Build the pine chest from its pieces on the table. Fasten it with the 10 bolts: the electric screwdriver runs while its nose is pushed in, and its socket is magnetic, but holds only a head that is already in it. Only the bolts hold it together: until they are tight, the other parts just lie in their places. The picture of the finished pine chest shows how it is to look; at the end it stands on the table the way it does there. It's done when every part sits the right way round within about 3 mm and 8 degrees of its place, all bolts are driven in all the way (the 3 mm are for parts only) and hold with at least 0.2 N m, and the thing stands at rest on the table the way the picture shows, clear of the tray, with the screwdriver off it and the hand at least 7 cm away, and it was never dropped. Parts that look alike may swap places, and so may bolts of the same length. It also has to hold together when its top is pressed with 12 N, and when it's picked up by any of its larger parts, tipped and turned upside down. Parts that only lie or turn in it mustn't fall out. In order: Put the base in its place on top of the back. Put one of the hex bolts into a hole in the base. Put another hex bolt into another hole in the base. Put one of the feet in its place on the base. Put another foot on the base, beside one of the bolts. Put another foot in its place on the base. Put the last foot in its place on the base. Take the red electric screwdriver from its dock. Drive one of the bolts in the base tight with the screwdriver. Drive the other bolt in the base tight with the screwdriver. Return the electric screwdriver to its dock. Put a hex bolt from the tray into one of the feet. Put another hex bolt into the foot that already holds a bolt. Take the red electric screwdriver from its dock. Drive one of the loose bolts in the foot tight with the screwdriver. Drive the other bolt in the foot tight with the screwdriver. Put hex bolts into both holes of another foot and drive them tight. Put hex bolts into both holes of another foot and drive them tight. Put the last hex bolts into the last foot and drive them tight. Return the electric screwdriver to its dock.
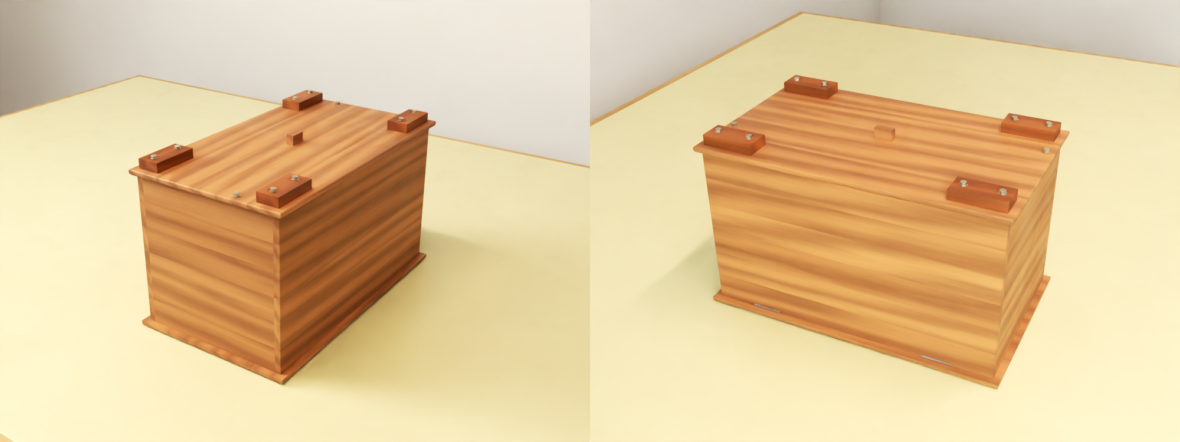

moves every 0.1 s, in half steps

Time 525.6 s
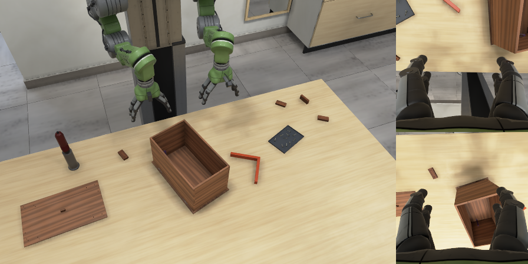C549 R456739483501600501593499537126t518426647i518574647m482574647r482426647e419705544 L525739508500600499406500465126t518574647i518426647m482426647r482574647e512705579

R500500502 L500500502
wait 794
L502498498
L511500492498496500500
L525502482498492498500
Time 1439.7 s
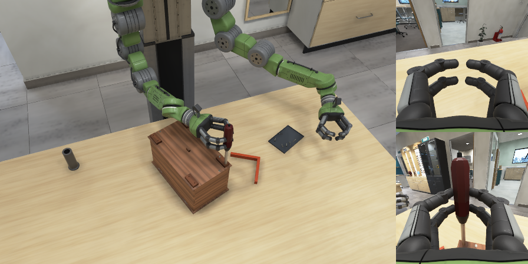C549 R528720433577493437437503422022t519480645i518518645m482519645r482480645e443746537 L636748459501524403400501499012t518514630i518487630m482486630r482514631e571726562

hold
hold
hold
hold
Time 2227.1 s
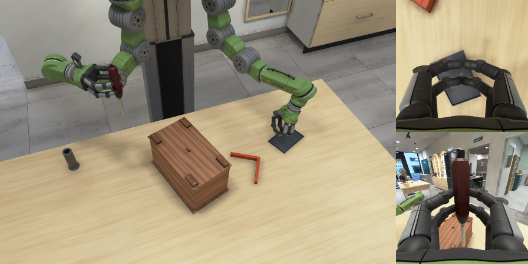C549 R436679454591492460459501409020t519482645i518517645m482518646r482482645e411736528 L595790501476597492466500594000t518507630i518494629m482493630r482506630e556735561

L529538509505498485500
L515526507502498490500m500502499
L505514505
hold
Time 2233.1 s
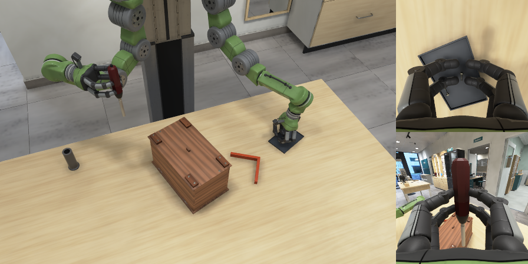C549 R436679454591492460459501409020t519482645i518517645m482518646r482482645e411735528 L600800502484598493464500593010t518513631i518487630m482487631r482513631e556738561

L500474502
L500474502
L500480502
hold
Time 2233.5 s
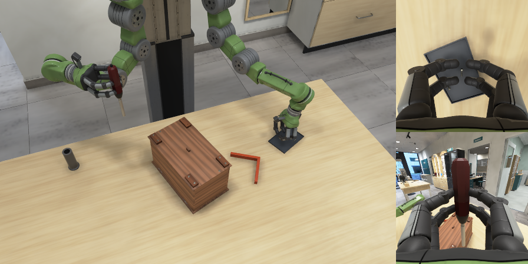C549 R436679454591492460459501409020t519482645i518517645m482518646r482482645e411735528 L600796502484598493464500593010t518513631i518487630m482487631r482513631e555736561

hold
hold
Le502490498
hold
hold
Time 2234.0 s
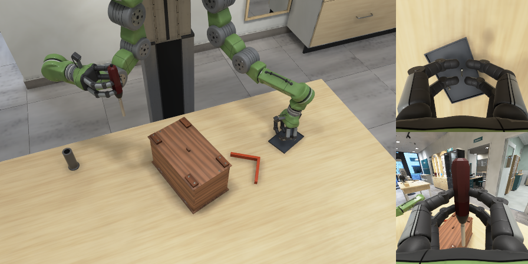C549 R436679454591492459459501409020t519482645i518517645m482518646r482482645e411735529 L599796502483598494464500593010t518513631i518487630m482487631r482513631e556735561

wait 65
Rm501466482
hold
hold
hold
hold
hold
hold
hold
hold
hold
hold
hold
hold
hold
hold
hold
hold
hold
hold
hold
hold
hold
hold
hold
Rr501534482
Rr501534482
Rr501534482
Rr501534482
Rr501534482
Rr501534482
Rr501534482 L500502502
Rr501534482 L498506502
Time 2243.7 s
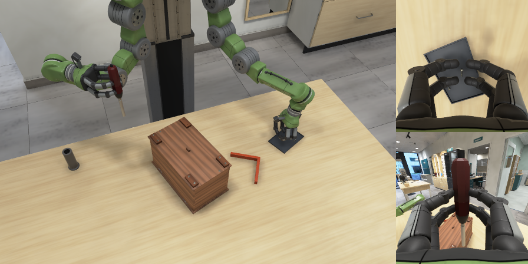C549 R436679454591492459459501409020t519482645i518517645m482518646r482482645e411735529 L599796502483598493464500593010t518513631i518487630m482487631r482513631e555735561

Rr501534482 L496512501
Rr501534482 L494518501
Rr501534482 L494520499
Rr501534482 L496516499
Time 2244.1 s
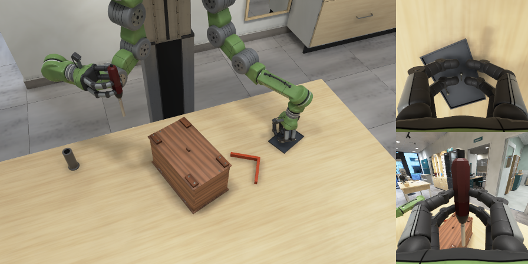C549 R436679454591492459459501409020t519482645i518517645m482518646r482482645e411735529 L599799502483598494464500593010t518513631i518487630m482487631r482513631e555736561

Rr501534482 L498512502
Rr501534482 L500510502
Rr501534482 L500508502
Rr501534482 Lt500498500m500501501r500499501
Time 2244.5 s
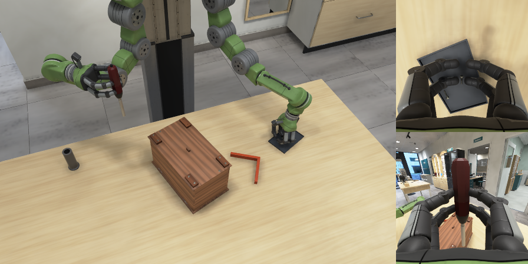C549 R436679454591492460459501409020t519482645i518517645m482518646r482482645e411735529 L598802502483598494465500593010t518513631i518487630m482487630r482513630e555737561

Rr501534482 L500504502t500498499i500502499m500502499r500498499
Rr501534482 Lt500496498i500505498m500505498r500495498
Rr501534482 Lt500495497i500507497m500507497r500493497
Rr501534482 Li500507497
